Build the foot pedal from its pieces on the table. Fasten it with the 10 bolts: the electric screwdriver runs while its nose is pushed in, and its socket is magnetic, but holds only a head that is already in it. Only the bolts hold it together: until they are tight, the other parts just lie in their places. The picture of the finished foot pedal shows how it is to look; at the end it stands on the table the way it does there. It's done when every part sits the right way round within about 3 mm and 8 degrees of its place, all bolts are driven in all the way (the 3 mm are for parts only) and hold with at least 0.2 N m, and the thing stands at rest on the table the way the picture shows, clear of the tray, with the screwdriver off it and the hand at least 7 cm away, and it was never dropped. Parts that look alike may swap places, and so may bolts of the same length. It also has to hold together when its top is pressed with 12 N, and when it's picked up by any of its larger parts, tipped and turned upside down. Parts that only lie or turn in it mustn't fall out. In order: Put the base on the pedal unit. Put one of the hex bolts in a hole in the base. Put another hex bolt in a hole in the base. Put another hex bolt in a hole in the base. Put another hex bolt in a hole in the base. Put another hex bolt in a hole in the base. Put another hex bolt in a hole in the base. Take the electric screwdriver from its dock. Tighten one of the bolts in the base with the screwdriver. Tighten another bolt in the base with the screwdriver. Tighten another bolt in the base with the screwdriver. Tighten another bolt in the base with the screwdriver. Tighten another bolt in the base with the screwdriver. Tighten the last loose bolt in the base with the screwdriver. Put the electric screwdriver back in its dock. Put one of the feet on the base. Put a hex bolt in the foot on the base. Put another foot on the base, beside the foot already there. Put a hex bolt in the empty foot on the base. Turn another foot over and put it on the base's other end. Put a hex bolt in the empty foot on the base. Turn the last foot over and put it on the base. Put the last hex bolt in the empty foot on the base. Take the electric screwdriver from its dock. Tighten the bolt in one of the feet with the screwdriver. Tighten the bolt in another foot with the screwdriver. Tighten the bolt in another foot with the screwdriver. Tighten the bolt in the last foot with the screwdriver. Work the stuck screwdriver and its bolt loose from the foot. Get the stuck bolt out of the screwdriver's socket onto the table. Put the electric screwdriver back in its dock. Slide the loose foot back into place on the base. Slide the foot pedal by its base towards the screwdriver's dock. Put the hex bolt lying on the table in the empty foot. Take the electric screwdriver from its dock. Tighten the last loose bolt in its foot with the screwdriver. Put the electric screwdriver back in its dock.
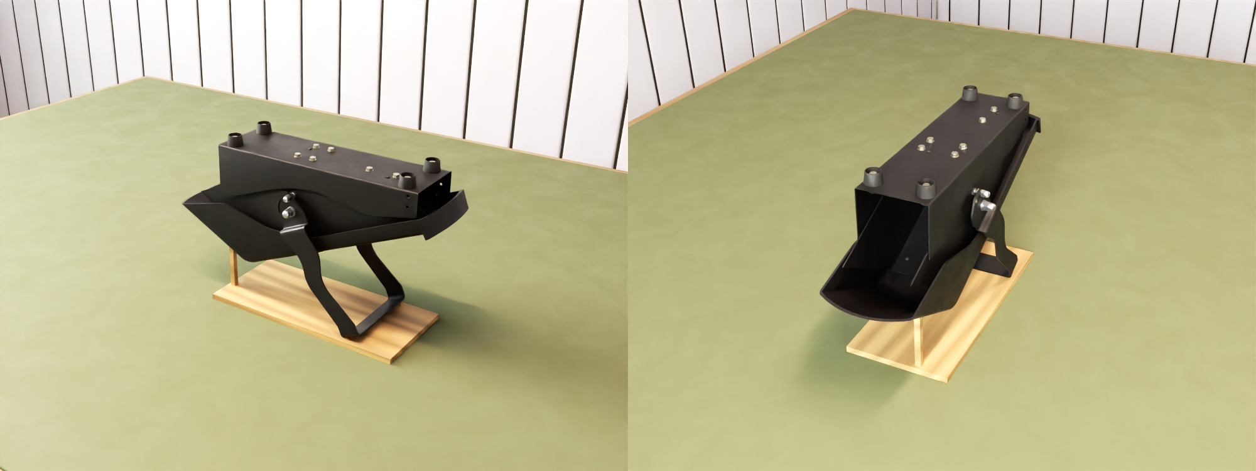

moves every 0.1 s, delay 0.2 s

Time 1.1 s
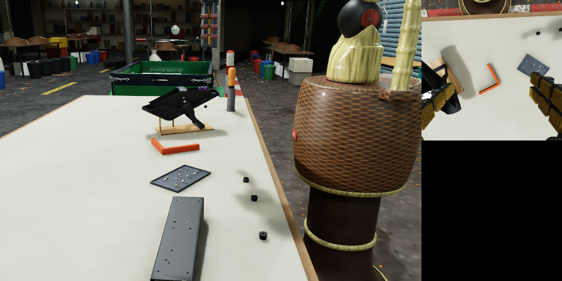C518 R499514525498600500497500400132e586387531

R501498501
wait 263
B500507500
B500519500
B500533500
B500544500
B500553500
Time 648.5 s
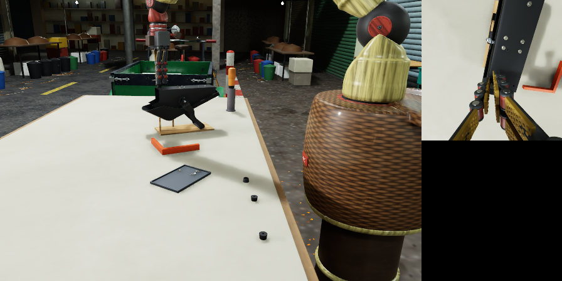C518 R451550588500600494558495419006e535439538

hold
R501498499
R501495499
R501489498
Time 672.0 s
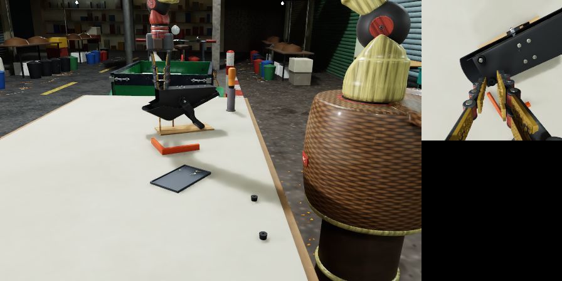C518 R452551575501600497600499497021e537433530

R501491499
R502488498
R503487493
R505487485500499500500
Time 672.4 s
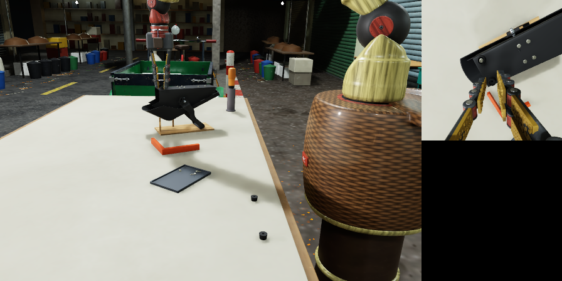C518 R452550575501600497600499497021e538432530

R508490474500498500491
R511497461500497500500
R514504451500496500500
R515509445500496500500
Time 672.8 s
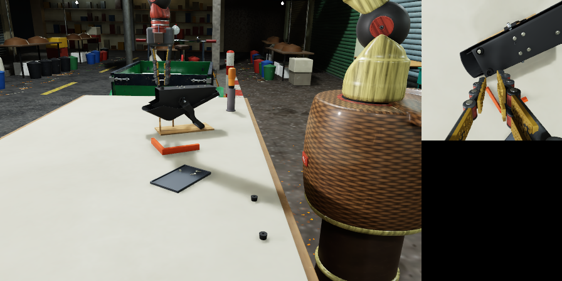C518 R454546570501600497600499498021e540428527

R515510444500496500500
R515512443500496500500
R515514443499496499500
R515516444499496499500
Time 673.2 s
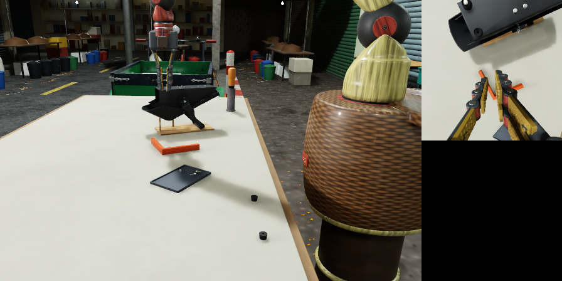C518 R459549550501600498600499503011e544422517

R515518445499496500500
R515520446500495500500
R515521447499495500500
R514524448499496500500
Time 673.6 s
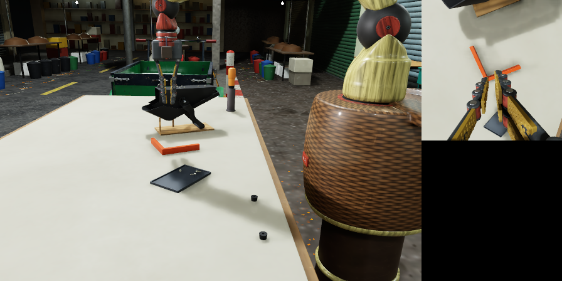C518 R464556527502600498600499509012e545419507

R513525448499496500500
R515526448499496500500
R515526449499496500500
R515526450499496500500
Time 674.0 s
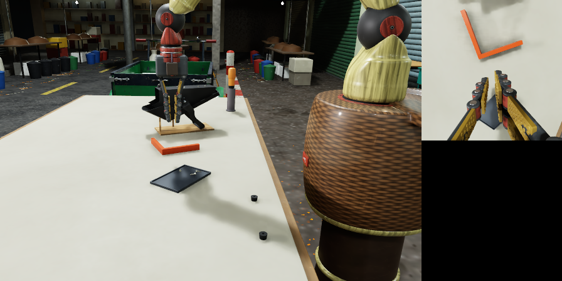C518 R469566506502600498599498515012e544420497

R512526452499496500500
R512524458499496500500
R511522466499497500500
R507517478499498501500
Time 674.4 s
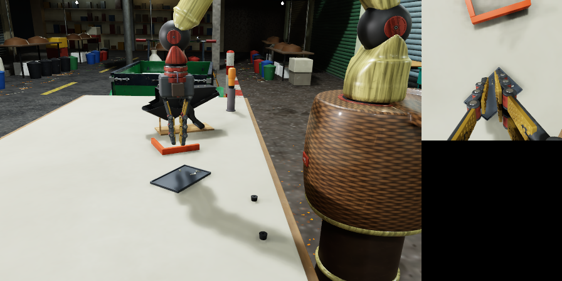C518 R474577485502600499598498521012e541424487

R505512488
R502505496499499501500
hold
hold
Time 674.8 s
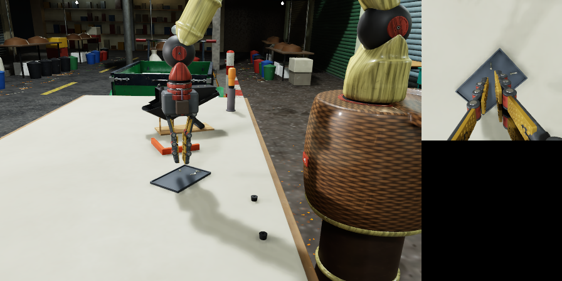C518 R477585475502600499597498524012e539428481

R501498501500500500500
hold
hold
hold
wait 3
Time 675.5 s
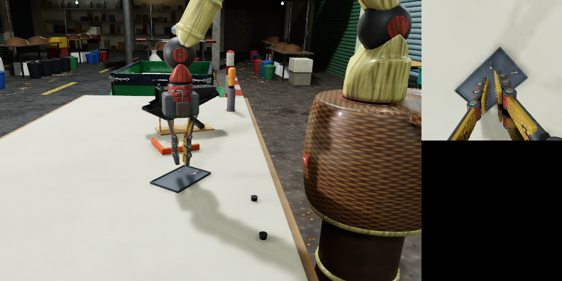C518 R477586474502600498597499524012e539429481

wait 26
R500502502
R499508506
R499513510
R499512510
R499508506
R500505502
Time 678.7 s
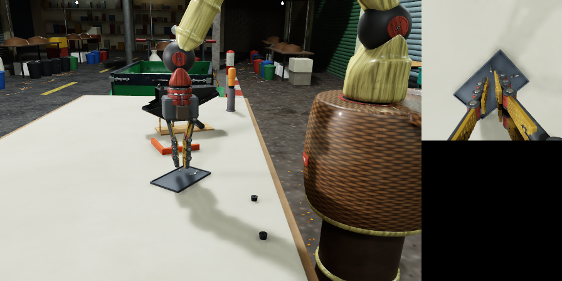C518 R477589476502600498597498524012e536431482

R501504501
R501504501
R501504501
R501503501
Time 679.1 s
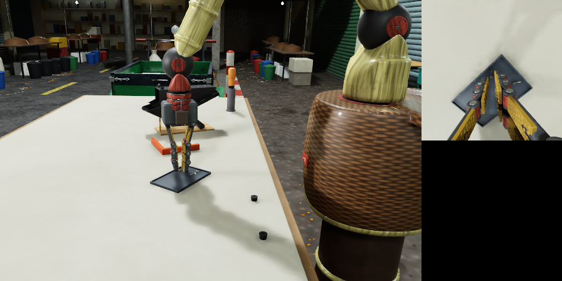C518 R476592477502600498597499524012e535433482

hold
R501500500
R501499500
hold
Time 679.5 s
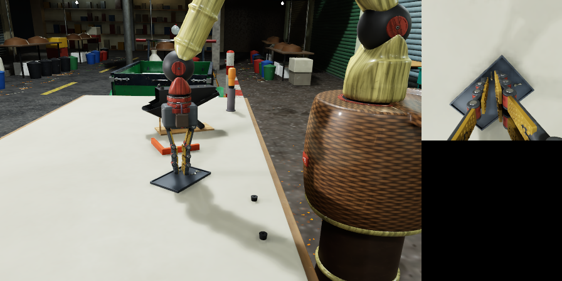C518 R476594477502600498597499524012e534434482

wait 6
R501499501500500500494
R501499501500500500494
R501499501500500500494
hold
hold
R501498501500500500491
hold
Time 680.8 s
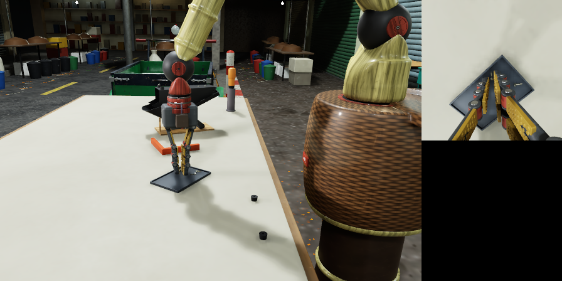C518 R476594477502600498597499524007e534435482

hold
hold
hold
hold
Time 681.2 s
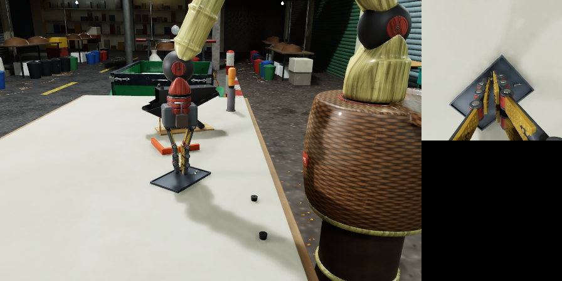C518 R476594477502600498597498524006e534435482

R501497500
R501495500
R501490501
R501487502
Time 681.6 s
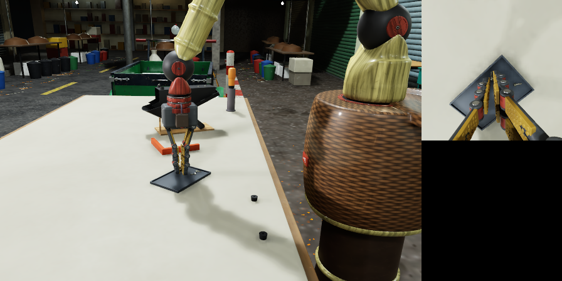C518 R476594477502600498597498524006e534434482

R501486501
R501488501
hold
R500496501
